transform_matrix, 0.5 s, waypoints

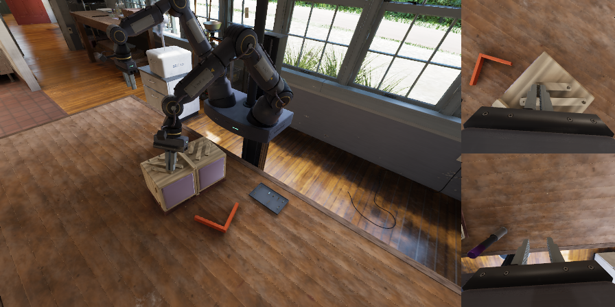R 452 -400 291, 0 0 -100, 0 -100 0, 36. L 617 103 181, 32 17 -93, 48 -88 1, 6. Base. Camera 900 605 725, -59 -47 -65, -65 76 5
right matrix: 1.000 0.003 -0.002 0.452 0.003 -1.000 0.004 -0.400 -0.002 -0.004 -1.000 0.291; gripper: 0.036
left matrix: 0.816 0.480 0.323 0.617 0.449 -0.877 0.171 0.103 0.365 0.005 -0.931 0.181; gripper: 0.006
base: 0.000 0.000 0.000

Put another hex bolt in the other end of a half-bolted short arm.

right matrix: 1.000 0.003 -0.002 0.453 0.003 -1.000 0.003 -0.400 -0.002 -0.003 -1.000 0.291
left matrix: 0.811 0.487 0.324 0.617 0.457 -0.873 0.168 0.104 0.365 0.012 -0.931 0.181; gripper: 0.020
